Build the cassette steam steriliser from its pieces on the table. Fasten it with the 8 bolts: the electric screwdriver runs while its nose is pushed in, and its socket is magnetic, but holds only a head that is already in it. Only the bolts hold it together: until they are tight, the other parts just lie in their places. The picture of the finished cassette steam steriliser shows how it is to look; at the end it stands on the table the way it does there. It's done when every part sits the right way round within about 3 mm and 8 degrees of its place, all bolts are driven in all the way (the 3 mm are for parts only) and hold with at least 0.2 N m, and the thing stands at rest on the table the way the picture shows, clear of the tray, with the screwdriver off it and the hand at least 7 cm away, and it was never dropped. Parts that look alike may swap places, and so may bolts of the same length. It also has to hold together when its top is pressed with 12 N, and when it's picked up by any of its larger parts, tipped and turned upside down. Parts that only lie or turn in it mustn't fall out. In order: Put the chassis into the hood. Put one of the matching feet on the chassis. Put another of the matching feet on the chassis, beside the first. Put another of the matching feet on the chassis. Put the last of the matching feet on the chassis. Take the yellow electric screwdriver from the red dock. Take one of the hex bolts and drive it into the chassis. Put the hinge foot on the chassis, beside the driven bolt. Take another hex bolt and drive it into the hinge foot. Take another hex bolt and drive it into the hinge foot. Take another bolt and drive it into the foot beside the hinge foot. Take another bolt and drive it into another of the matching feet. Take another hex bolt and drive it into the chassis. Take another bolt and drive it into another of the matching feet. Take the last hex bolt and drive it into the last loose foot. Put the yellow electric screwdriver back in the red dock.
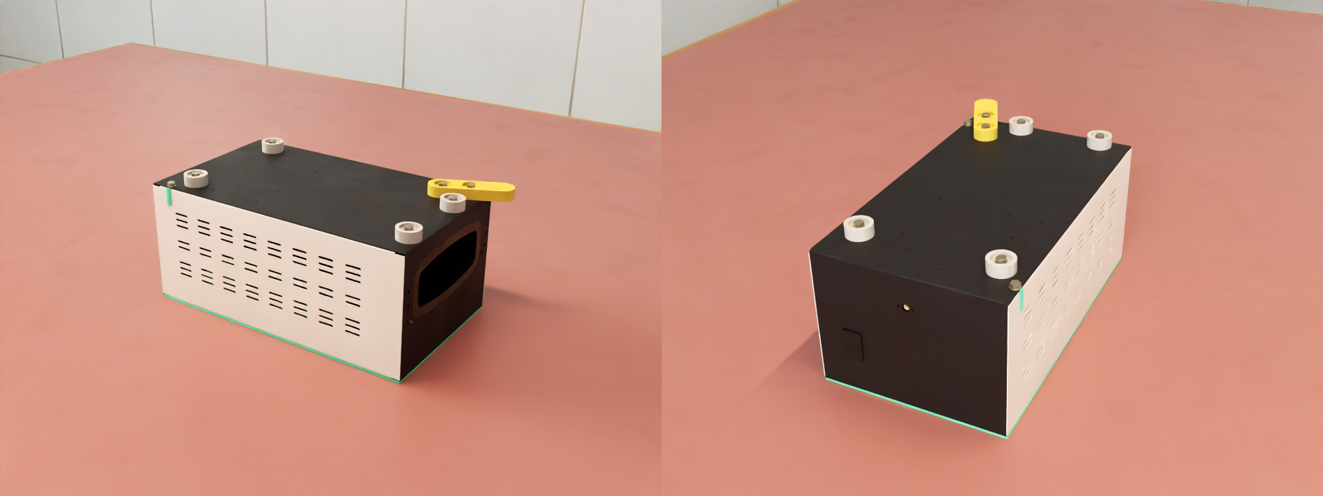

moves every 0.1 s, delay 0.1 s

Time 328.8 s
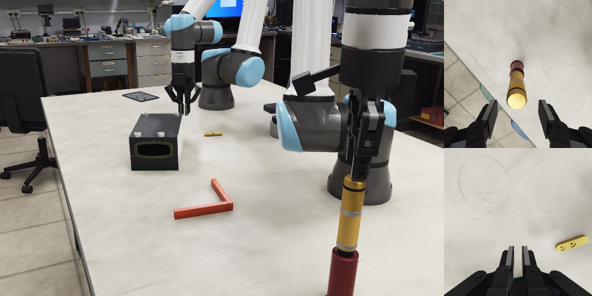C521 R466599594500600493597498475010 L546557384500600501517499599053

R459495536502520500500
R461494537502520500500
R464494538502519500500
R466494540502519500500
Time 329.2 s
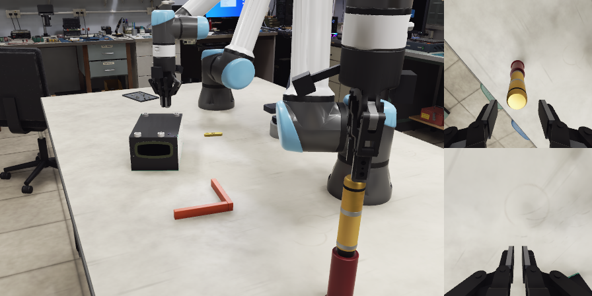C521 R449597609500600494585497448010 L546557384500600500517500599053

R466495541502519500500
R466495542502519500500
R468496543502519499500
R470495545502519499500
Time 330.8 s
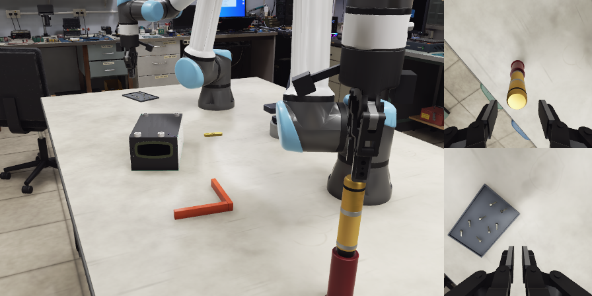C521 R407588686500600498491498400010 L546557384500600500517500599053

R494496538501514500500
R495497529501511500500
R497499518501507499500
R498499510501504500500
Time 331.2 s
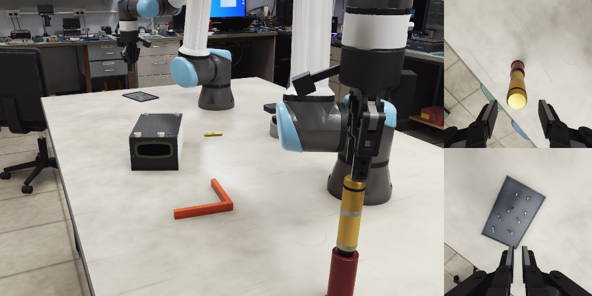C521 R403586705501600499466499406010 L546557384500600500517500599053

hold
R500500501501500500500
hold
hold
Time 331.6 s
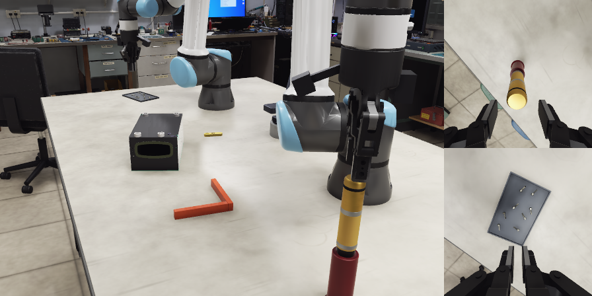C521 R402585708501600500463500407010 L546557384500600500517500599053

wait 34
L500501500
L500502500
L500505499
L500509499
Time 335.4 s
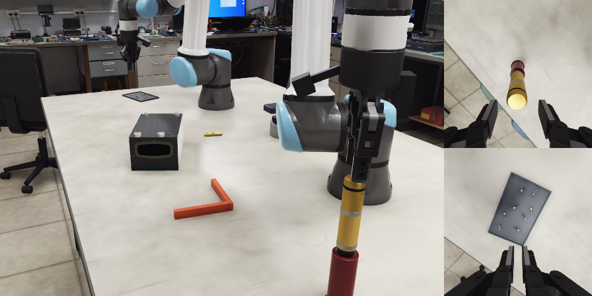C521 R402585708501600500463500407010 L546558384500600500517500599053

L499513500
L499515500
L500515500
L500515500
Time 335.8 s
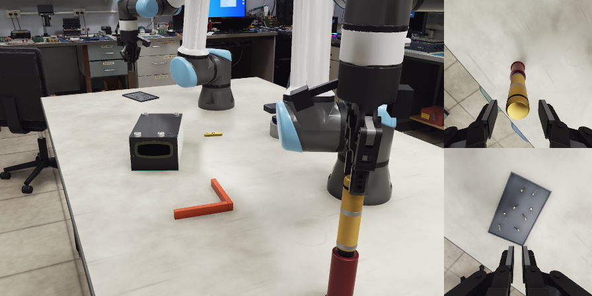C521 R402585708501600500463500407010 L545563384500600500517500599053

L500512500
L500508500
hold
L500502500
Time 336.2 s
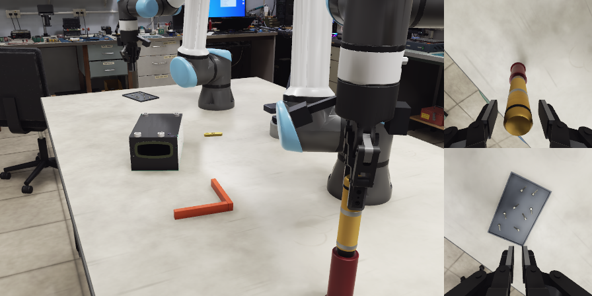C521 R402585708501600500463500407010 L545568384500600500517500599053

hold
L500500500500500500460
L500499500500500500460
L500500500500500500460
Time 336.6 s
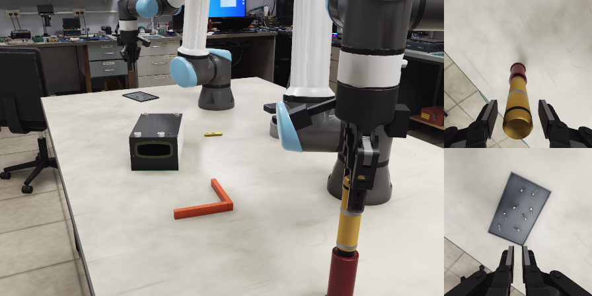C521 R402585708501600500463500407010 L545568384500600500517500599052

L500501500500500500471
hold
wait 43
R500502501500500501503
R500506503501500504503
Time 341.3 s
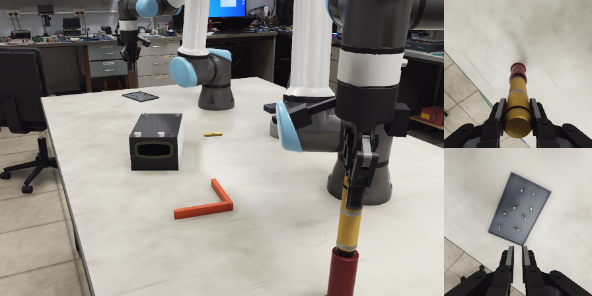C521 R402585708501600500463500407010 L545568384500600500517500599030

R502512508503499508503
R503517513505499512496
R504523516506499516500
R504527517507499518500
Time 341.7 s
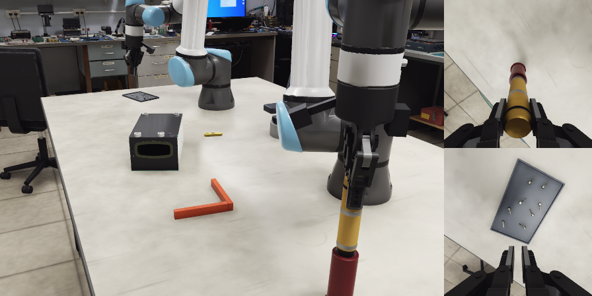C521 R403592712487599505464500407007 L545568384500600500517500599030

R504528516507499517500
R504528513506498514500
R503524509505499510500
R501519504503500506500
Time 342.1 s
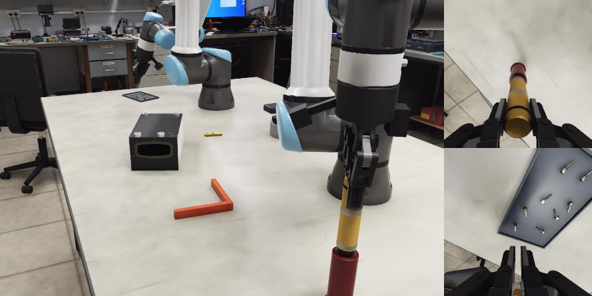C521 R405604718466593512466500406007 L545568384500600500517500599030

R500514502
R500509501
R500505500
R500502500
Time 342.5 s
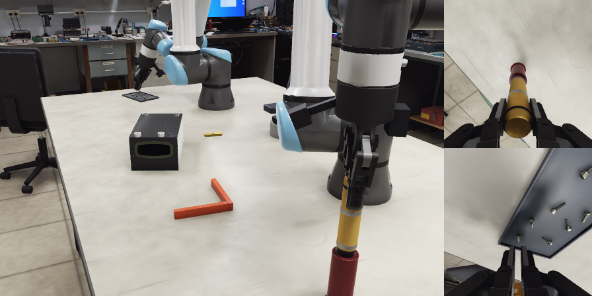C521 R405609719463592513466500406007 L545568384500600500517500599030

hold
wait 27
R500502500
R499503500
R499504499
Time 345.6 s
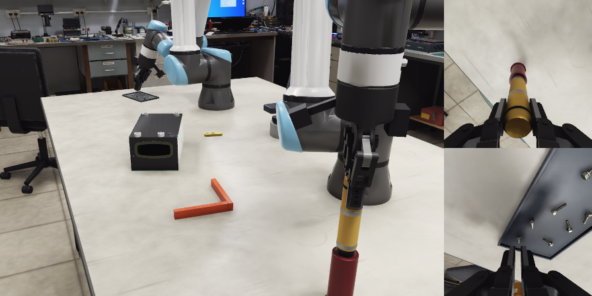C521 R405609719463592513466500406007 L545568384500600500517500599030

R500504499
R500505500
R499504500
R499503500
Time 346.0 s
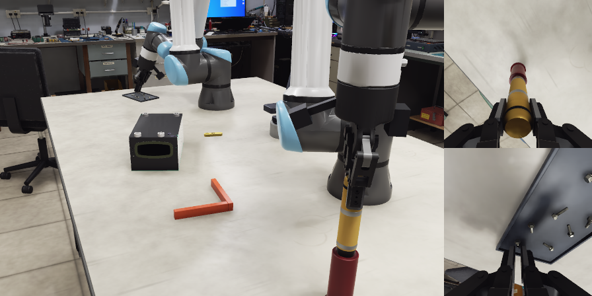C521 R405611719463592513466500406007 L545568384500600500517500599030

R500503500
hold
R500500500 L500500500
hold
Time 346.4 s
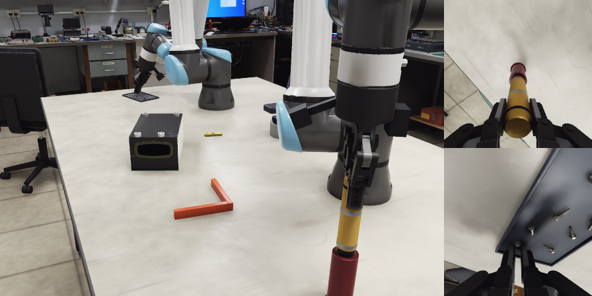C521 R405612719463592514466500406007 L545568384500600500517500599030

hold
hold
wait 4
R500500500500500500493
hold
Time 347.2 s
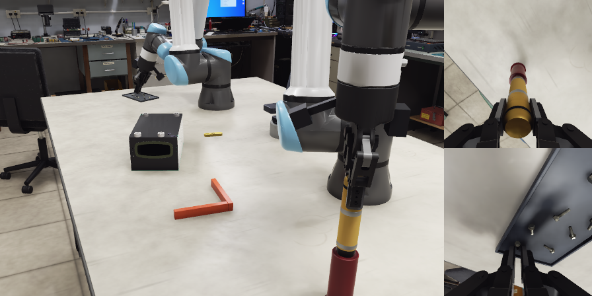C521 R405612719463592514466500406007 L545568384500600500517500599030

hold
hold
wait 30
R500497500 L500496500
R501494499 L500491500
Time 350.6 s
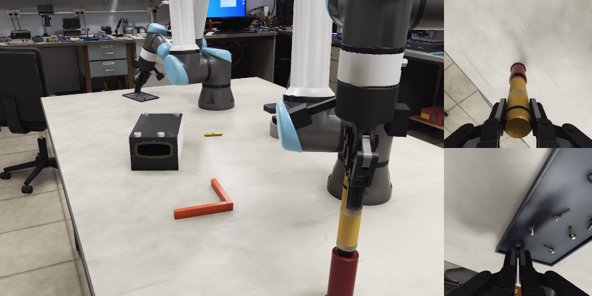C521 R405612719463592513466500406002 L545568384500600500517500599030

R503491495499500499500 L500482500
R504488489498501497500 L500474500
R507486479496503495500 L500465499
R510485470494504494500 L501461500
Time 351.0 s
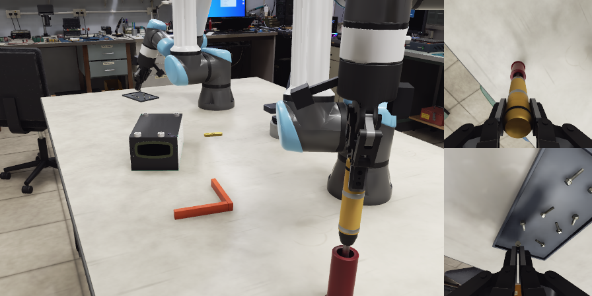C521 R406608716464593513466499406002 L545561384500600500517500599030

R513486460493504492500 L500458501
R515489453491505490500 L499459502
R517491449490506489500 L496464507
R518490447490506489500 L493470514
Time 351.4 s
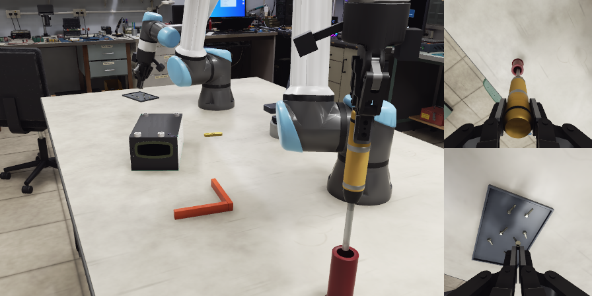C521 R411603700475597506459495409002 L545544384500600500517500599030

R518491448490506489500 L488478524
R517491447489506489500 L484483532
R517491447489505489500 L480491539
R517490446489505489500 L477496545
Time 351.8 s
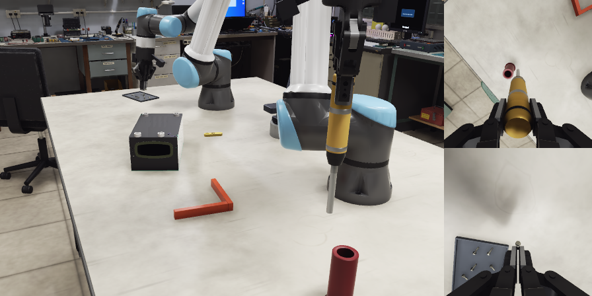C521 R420598675491599493448490415002 L539534396500600499517501599030

R517490446489506489500 L475498548
R517491447489506489500 L475498547
R518491447489506489500 L475498547501501501500
R517491448489506490500 L476498547
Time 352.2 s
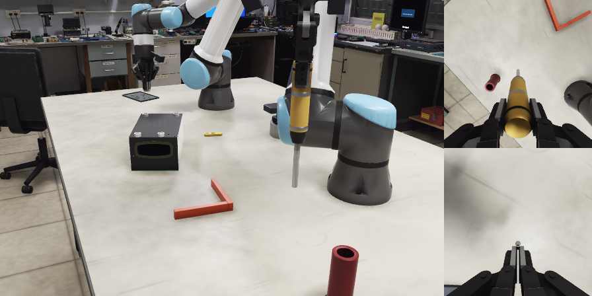C521 R427594652505598480439487422002 L529533416501600499517501599030

R516491447489506490500 L476497548
R516491448488506489500 L477498548
R517490448488506489500 L476499548
R517490447489506489500 L475499548
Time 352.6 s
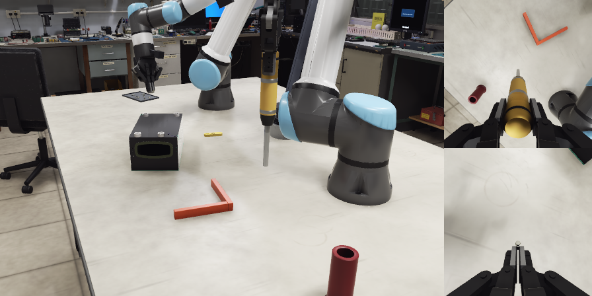C521 R434591632516593468431487428002 L520532435500600499517501598030

R516490448489506490500 L476498547
R516490447489507490500 L475498547501501501500
R516489447489507490500 L475498548
R516489447489506490500 L475498548
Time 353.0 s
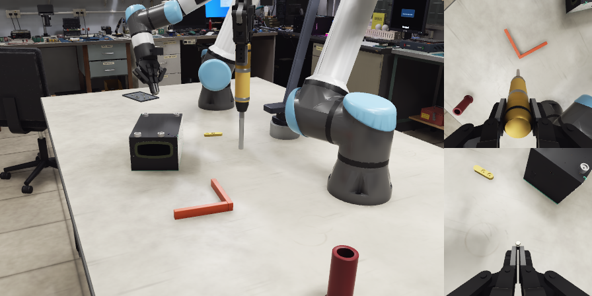C521 R442586607527584452422489438002 L508532458500600499518501598030

R516489447488506490500 L475498548
R516489447488507489500 L474498548
R516489447489507489500 L474498549
R516489448489507490500 L474499549501501500500
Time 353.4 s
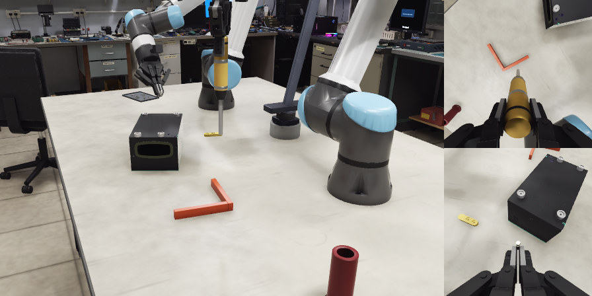C521 R449581584533571438416494447002 L497531479500600499518501598030

R515491450489507491500 L475499548
R514495452490506491500 L475499548
R513501458491505493500 L474498548501500501500
R513506466493504495500 L475498548
